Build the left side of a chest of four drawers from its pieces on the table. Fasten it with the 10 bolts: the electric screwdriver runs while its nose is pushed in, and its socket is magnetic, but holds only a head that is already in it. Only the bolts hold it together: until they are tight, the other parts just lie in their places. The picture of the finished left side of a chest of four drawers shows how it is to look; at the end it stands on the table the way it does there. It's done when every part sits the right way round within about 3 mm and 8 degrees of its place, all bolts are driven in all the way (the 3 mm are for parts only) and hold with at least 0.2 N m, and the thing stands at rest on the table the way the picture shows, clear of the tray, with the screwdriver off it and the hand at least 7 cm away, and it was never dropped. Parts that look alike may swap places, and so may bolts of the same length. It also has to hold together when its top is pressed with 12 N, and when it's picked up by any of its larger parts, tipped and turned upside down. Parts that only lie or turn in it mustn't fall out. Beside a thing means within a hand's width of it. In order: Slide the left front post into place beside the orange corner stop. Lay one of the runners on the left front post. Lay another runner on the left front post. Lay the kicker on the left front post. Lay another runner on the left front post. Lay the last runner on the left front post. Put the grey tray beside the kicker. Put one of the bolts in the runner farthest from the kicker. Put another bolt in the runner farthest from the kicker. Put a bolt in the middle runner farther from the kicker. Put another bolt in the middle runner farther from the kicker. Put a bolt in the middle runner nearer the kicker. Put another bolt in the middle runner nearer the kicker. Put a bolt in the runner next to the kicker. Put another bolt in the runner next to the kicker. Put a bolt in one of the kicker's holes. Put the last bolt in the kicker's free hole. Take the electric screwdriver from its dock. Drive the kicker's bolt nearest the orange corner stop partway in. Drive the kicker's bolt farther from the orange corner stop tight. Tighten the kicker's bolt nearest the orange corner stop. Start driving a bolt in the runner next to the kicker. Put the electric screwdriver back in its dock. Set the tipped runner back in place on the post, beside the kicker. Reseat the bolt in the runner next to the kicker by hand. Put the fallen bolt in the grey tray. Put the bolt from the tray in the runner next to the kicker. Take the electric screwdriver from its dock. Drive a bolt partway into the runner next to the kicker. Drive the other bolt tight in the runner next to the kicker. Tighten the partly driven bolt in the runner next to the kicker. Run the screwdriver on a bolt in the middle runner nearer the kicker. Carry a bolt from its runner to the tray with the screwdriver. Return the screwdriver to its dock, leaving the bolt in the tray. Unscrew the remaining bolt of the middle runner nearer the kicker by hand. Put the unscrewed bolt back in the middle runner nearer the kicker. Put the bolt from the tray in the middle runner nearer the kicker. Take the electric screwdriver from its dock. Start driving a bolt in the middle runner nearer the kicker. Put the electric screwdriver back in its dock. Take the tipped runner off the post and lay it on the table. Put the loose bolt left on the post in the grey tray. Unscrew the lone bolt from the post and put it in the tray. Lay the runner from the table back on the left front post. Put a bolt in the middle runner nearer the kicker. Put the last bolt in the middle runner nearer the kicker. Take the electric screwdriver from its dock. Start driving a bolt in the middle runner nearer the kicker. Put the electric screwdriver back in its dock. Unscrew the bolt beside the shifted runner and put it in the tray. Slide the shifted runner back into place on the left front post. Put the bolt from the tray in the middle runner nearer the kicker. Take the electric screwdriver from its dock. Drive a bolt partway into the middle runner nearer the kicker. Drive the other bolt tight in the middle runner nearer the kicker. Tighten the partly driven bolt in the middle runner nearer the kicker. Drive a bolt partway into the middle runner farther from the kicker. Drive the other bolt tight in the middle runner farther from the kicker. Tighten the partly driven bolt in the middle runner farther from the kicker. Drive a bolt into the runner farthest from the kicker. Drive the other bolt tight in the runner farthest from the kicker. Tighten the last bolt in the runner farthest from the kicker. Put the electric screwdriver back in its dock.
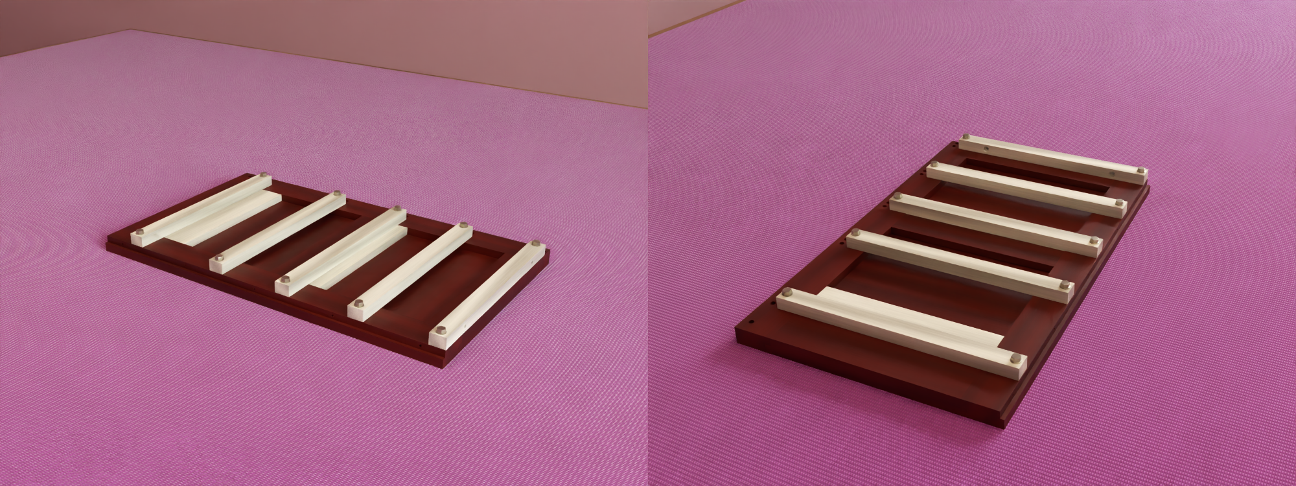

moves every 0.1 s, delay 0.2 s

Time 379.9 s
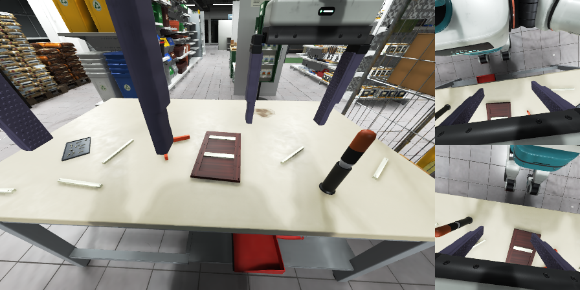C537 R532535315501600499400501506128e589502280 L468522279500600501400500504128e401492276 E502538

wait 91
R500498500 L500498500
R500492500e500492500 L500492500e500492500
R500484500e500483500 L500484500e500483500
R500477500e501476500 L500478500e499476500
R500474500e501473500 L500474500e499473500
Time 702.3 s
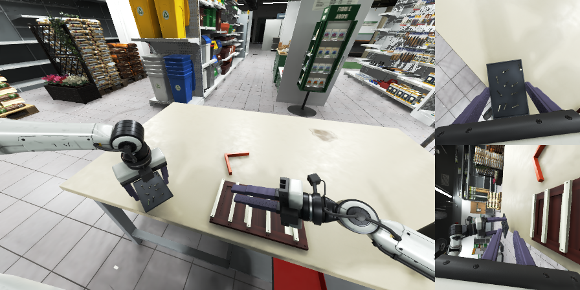C538 R512598313413529540524596484031e623574232 L440615330488598515576499565096e383533290 E516538

R509499497 L512497504501502500500
L505497501
R501500500
R501500500 L501497500500501500500
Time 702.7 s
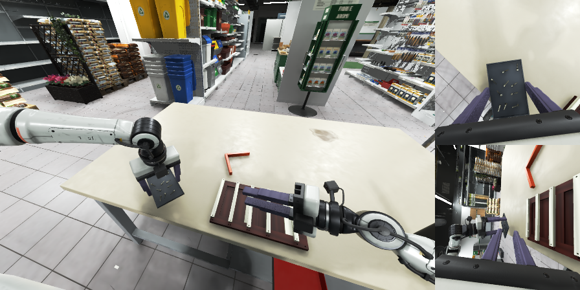C538 R520598311417529547523596482031e626571224 L449615334489598516581500559096e390531298 E516538

hold
hold
hold
hold
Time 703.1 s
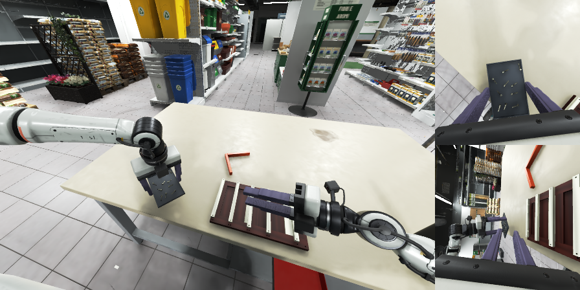C538 R520598311416529547523596482031e626571224 L450615334489598516582500558096e390531298 E516538

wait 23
L503498500500499500500
L511500500500496500500
L520503501501492500500
L530505502501489501500
L534506503501487500500
L532506502500488500500
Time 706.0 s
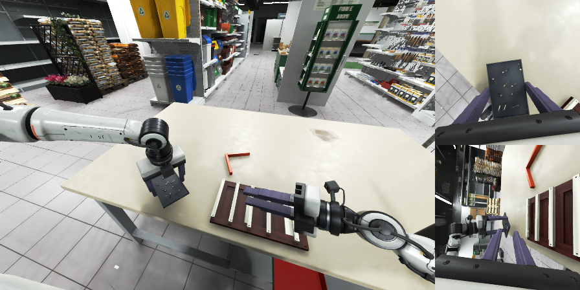C538 R520598311417529547523596482031e626571224 L454616334488598515578500563096e395531302 E516538

L524507501500491500500
L514508501501495500500
L506509500
L501509500e504502502
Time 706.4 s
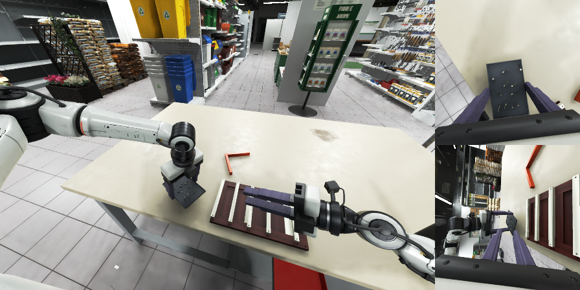C538 R520598311417529547523596482031e626571224 L467620335485598512565500576096e409533310 E516538

L501509499500500500500
L501509500
L500510500
L500509500
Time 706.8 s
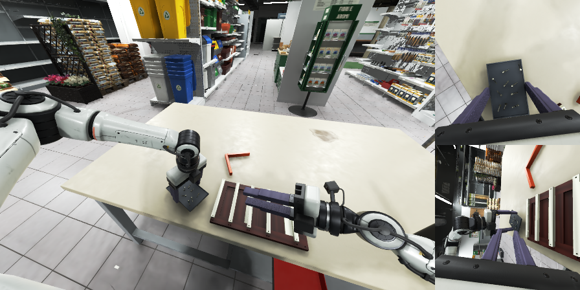C538 R521599314416529546523596482031e628572227 L469627338485598513563500577096e413536313 E516538

L500506500
L500501500
L500499499
hold
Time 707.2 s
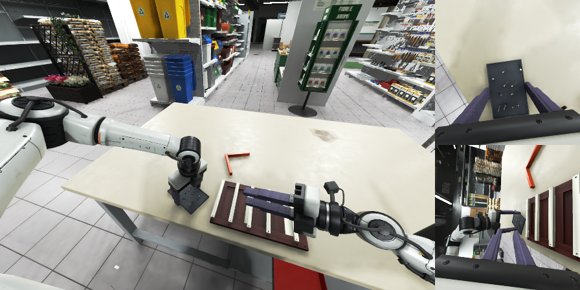C538 R521599314416529546523596482031e628572227 L469632338485598513564500577096e414538314 E516538

hold
hold
hold
hold
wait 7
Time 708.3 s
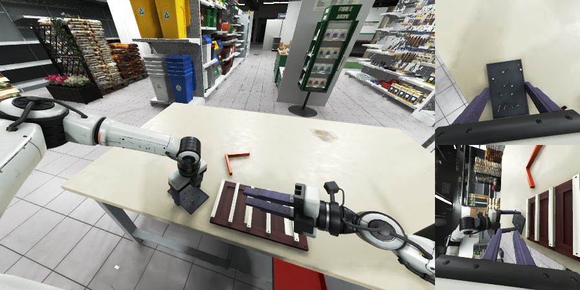C538 R521599314416529546523596482031e628572227 L469632338485598513564500577096e414538314 E516538

hold
hold
hold
hold
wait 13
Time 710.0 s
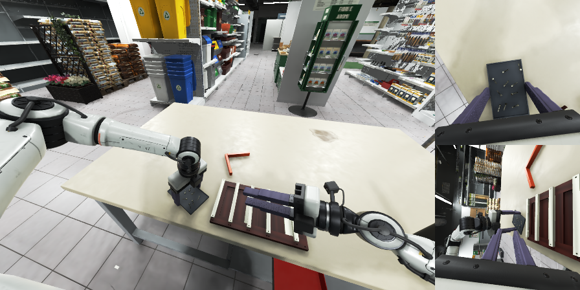C538 R521599314416529546523596482031e628572227 L469632338485598513564500577096e414538314 E516538

hold
hold
hold
hold
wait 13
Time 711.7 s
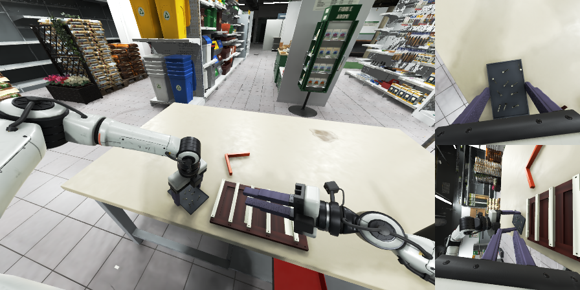C538 R521599314416529546523596482031e628572227 L469632338485598513564500577096e414538314 E516538

hold
hold
hold
hold
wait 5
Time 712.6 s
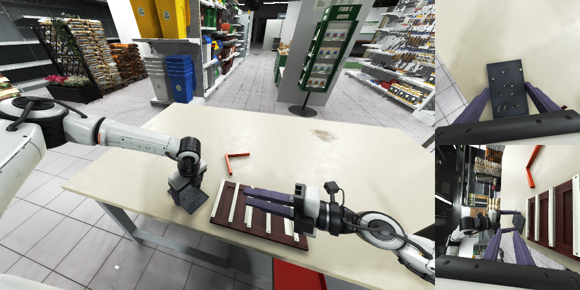C538 R521599314416529546523596482031e628572227 L469632338485598513564500577096e414538314 E516538

hold
hold
hold
hold
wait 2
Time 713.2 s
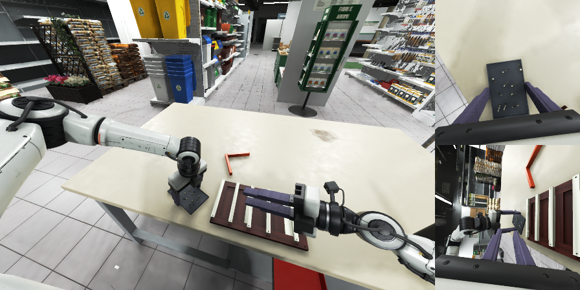C538 R521599314416529546523596482031e628572227 L469632338485598513564500577096e414538314 E516538

hold
E488500
E468500
E452500
E453500
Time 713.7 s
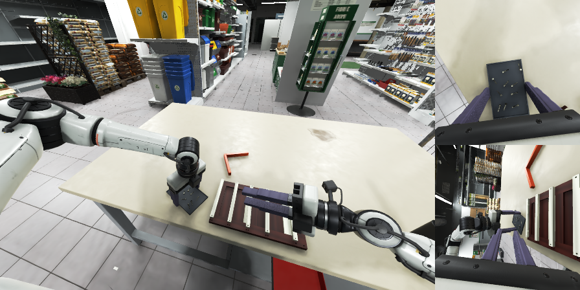C538 R520599314416529545523596482031e628572228 L468632337485598513563500578096e413538313 E515538

hold
hold
hold
hold
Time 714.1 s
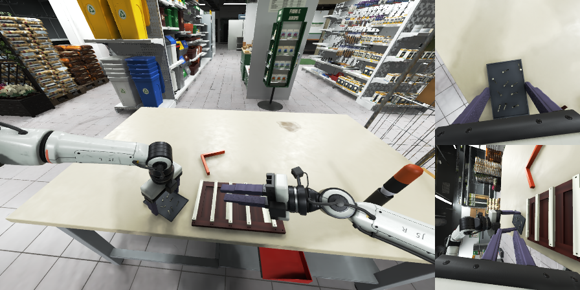C539 R510596316409529529526596487031e631569252 L454629330483598510547500588096e404536295 E504538

hold
hold
hold
hold
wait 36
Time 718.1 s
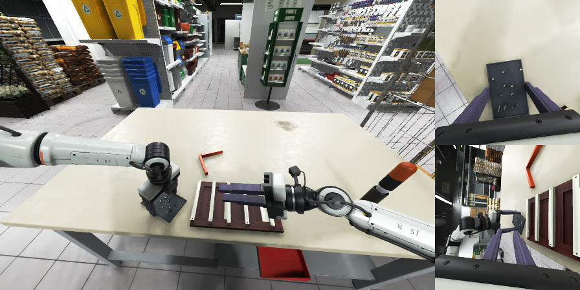C539 R508596316408529527526596487031e631569255 L452629329482598509546500589096e403536293 E504538

hold
hold
hold
hold
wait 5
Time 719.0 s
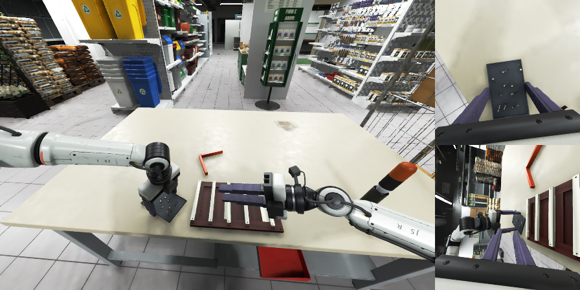C539 R508596316408529527526596487031e631569255 L452629329482598509546500589096e403536293 E504538

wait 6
L500498500
L500500500500499500518
hold
hold
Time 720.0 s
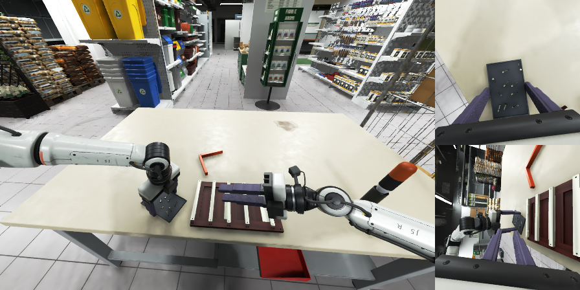C539 R508596316408529527526596487031e631569255 L452629329482598509546500589096e403536293 E504538

hold
hold
hold
R501500500501500500479 L500497500
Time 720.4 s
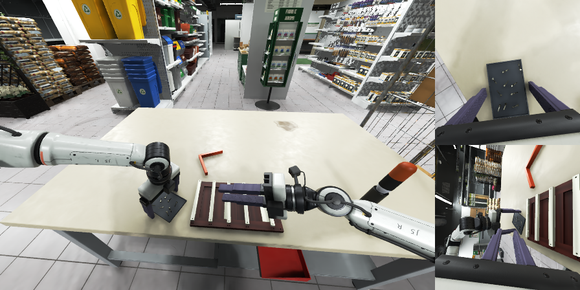C539 R508596316408529527526596487031e631569255 L452629329482598509545500589114e403536294 E504538

R503502501503498498500 L500489500499501500500
R507504502506496496500 L500482500498502500460
R511505503510495494500 L502482500496505500460
R514507503513493493500 L503486499493509500460
